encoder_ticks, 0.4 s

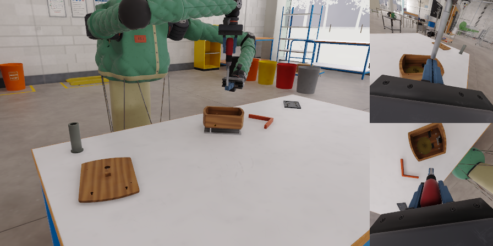R joints 95 8 -83 105 -84 96 -38, 588 226 361, 0 0 -100, -70 -72 0, 35. L joints 49 80 -81 130 -141 -15 23, 584 234 177, 50 -86 -10, -87 -50 1, 1. Torso joints 677. Camera 1578 -705 477, -78 53 -34, 56 83 1
3132,2134,1101,3240,1096,3135,1614,35,2603,2954,1126,3525,445,1882,2315,1,677

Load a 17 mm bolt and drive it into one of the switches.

3133,2133,1101,3240,1098,3137,1614,1,2603,2954,1125,3525,444,1881,2316,15,677
